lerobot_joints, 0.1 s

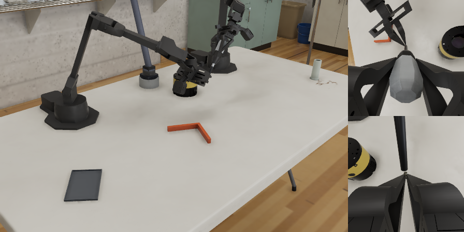R joints 45 22 91 44 45 107, 366 -19 117, -2 67 -74, 100 4 0, 2. L joints 43 8 84 26 65 -86, 360 83 243, 3 -57 -82, -84 43 -33, 33. Camera 1310 -1138 703, -63 63 -45, 70 71 2
{"right_j1.pos": 45.3, "right_j2.pos": 21.6, "right_j3.pos": 91.1, "right_j4.pos": 43.8, "right_j5.pos": 44.7, "right_j6.pos": 107.4, "right_grip.pos": 3, "left_j1.pos": 42.6, "left_j2.pos": 7.6, "left_j3.pos": 83.8, "left_j4.pos": 26.3, "left_j5.pos": 64.5, "left_j6.pos": -86.4, "left_grip.pos": 50}

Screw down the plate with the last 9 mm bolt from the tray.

{"right_j1.pos": 45.6, "right_j2.pos": 21.4, "right_j3.pos": 91.6, "right_j4.pos": 43.9, "right_j5.pos": 44.4, "right_j6.pos": 107.4, "right_grip.pos": 0, "left_j1.pos": 42.6, "left_j2.pos": 7.6, "left_j3.pos": 83.8, "left_j4.pos": 26.3, "left_j5.pos": 64.5, "left_j6.pos": -86.4, "left_grip.pos": 43}
